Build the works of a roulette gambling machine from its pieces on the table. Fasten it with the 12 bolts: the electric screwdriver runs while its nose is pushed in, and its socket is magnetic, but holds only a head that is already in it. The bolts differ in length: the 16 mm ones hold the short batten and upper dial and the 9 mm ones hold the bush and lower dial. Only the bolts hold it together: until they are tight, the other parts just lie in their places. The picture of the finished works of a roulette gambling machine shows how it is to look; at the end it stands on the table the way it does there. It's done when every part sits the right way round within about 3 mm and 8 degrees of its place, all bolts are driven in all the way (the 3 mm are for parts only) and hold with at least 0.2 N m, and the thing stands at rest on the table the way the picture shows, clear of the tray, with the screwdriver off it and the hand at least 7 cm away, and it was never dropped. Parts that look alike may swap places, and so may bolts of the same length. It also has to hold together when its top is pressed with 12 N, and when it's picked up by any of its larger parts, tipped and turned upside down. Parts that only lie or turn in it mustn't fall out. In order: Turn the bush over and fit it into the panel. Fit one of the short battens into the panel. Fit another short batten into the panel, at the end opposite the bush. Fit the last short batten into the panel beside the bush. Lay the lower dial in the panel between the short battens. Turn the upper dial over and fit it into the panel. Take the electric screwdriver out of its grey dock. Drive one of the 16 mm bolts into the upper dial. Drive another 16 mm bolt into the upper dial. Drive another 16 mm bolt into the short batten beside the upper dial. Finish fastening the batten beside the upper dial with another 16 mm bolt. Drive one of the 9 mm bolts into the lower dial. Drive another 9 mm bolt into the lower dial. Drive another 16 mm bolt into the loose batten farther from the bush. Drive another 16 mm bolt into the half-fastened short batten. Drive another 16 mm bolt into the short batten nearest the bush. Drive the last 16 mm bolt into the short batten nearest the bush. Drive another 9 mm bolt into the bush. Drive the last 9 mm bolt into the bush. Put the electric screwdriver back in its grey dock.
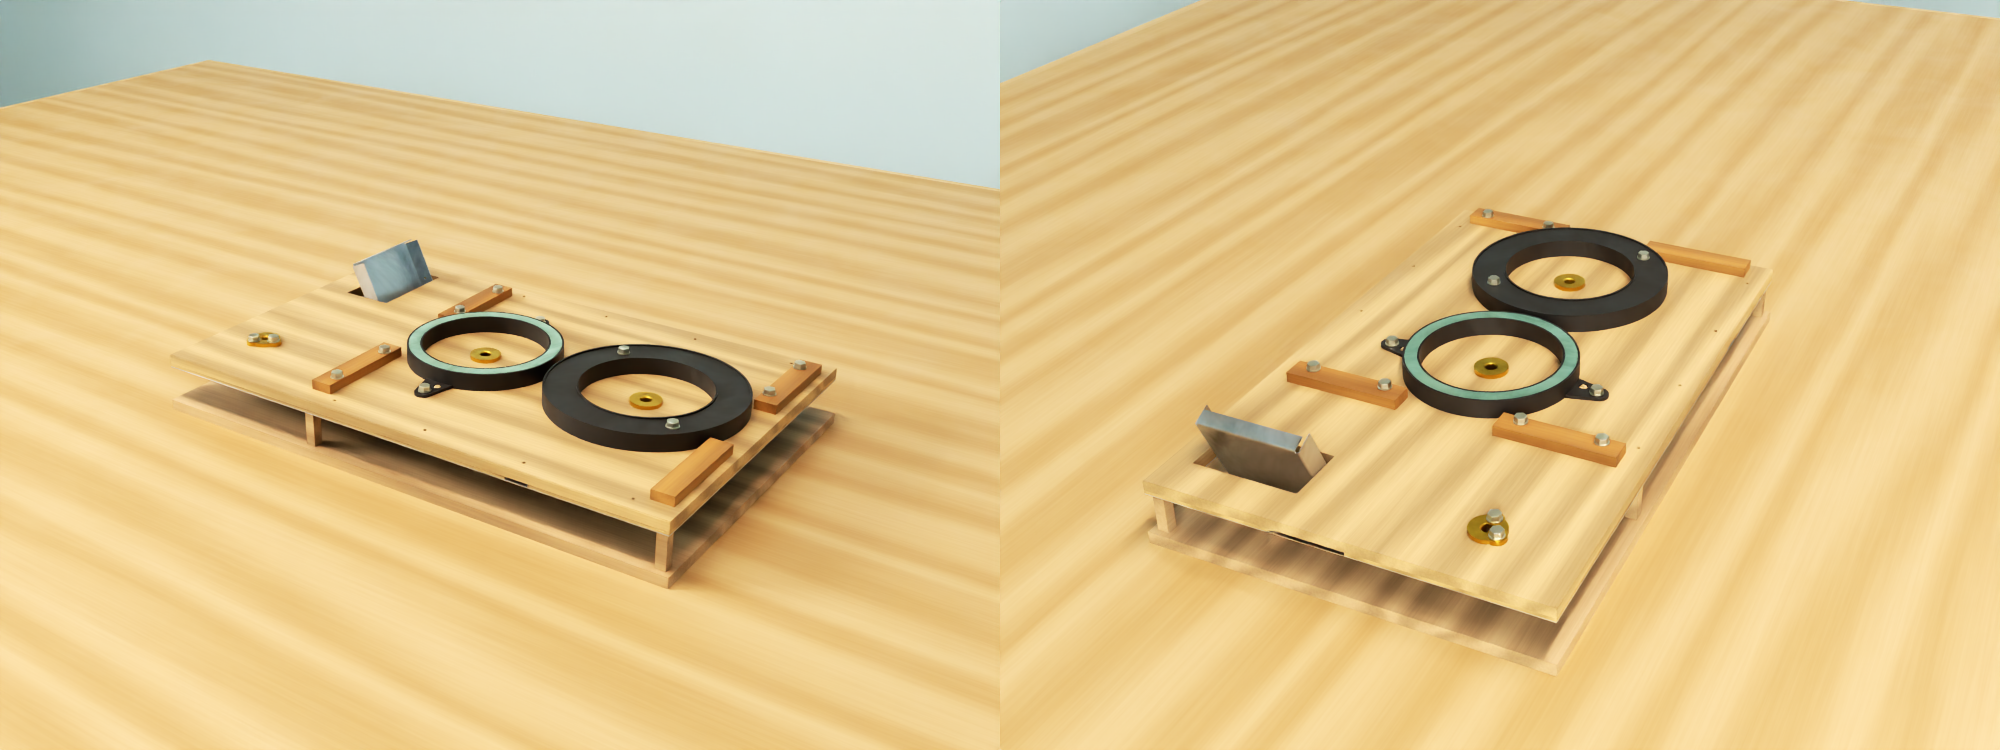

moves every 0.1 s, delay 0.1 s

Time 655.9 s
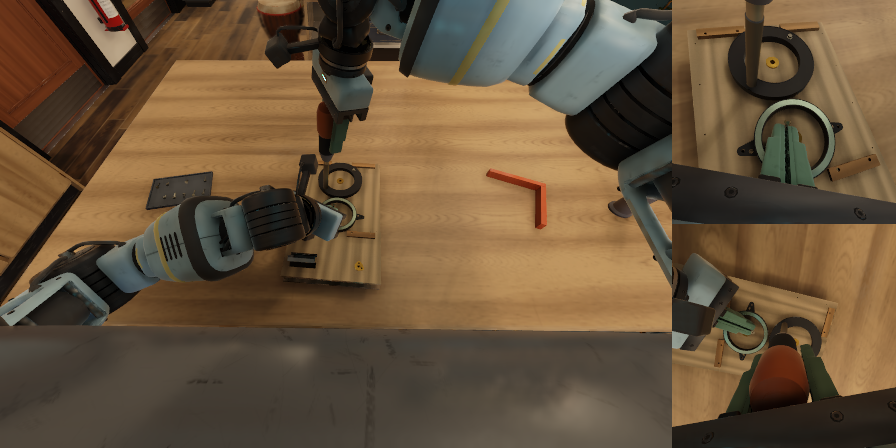C559 R499575338486599503464492593037e574532300 L500609323534575557586500450002e409590279

hold
hold
R500502501
R500501501
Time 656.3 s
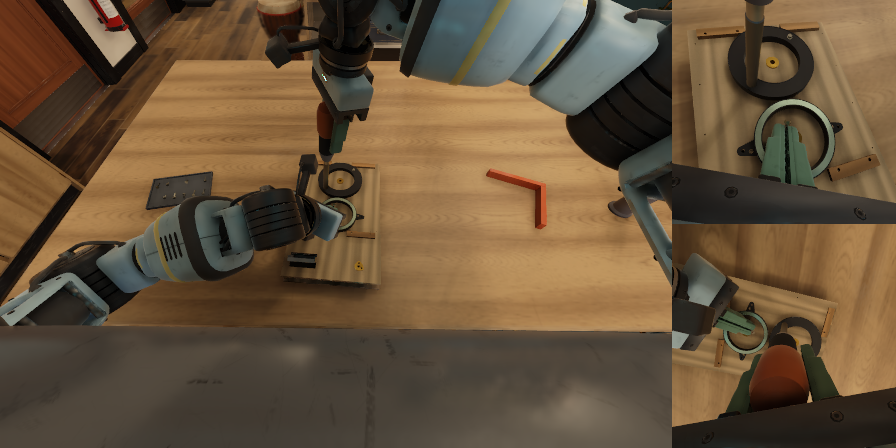C559 R499575338486599503464492593036e574532300 L500609323534575557586500450002e409590279

hold
hold
hold
hold
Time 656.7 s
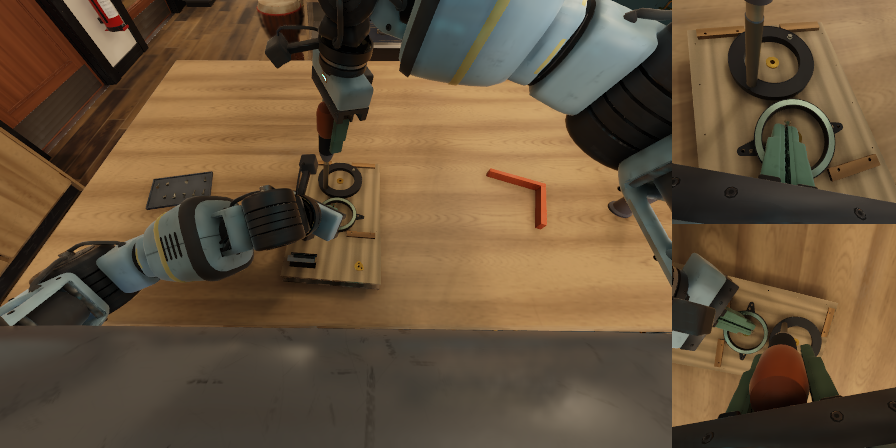C559 R499575338486599503464492593036e574532300 L500609323534575557586500450002e409590279

hold
hold
hold
hold
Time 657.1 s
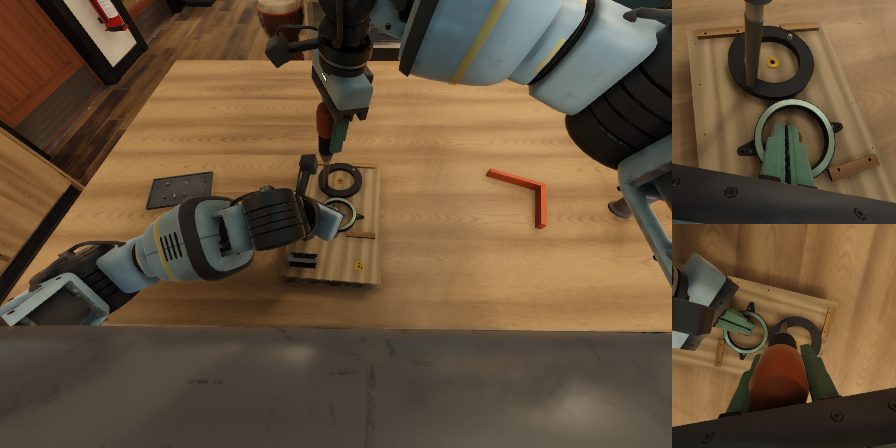C559 R499575338486599503464492593037e574532300 L500609323534575557586500450002e409590279

hold
hold
hold
R500501501
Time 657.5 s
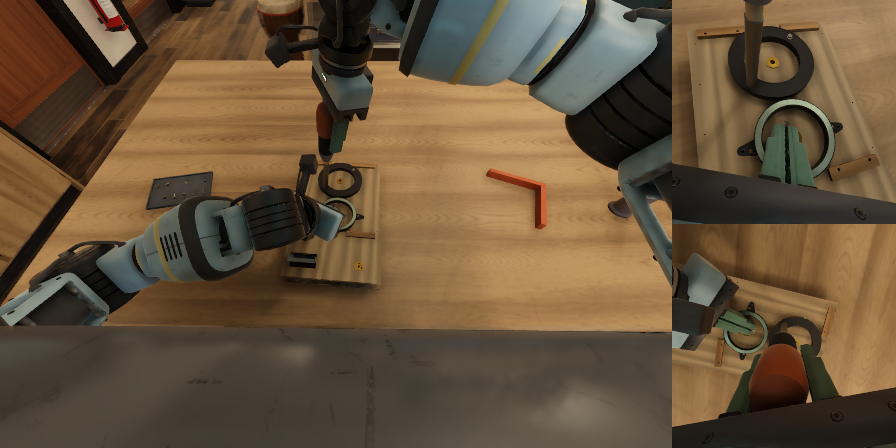C559 R499575338486599503464492593036e574532300 L500609323534575557586500450002e409590279

R500500501500500499514
hold
hold
hold
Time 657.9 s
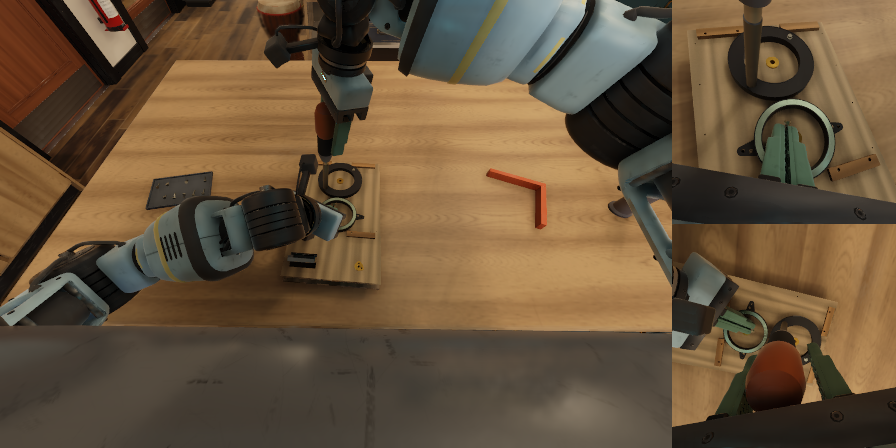C559 R499574338487599503464492593050e574532300 L500609323534575557586500450002e409590279

hold
R500499501
R500498500
R500497500
